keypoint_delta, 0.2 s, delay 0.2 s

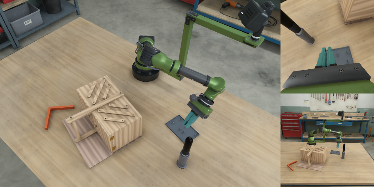R 209 875 571, -52 77 -37, -58 0 82, 6. Camera 1745, 0 76 65, 100 0 0

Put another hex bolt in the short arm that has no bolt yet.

R404432455548539544555539534
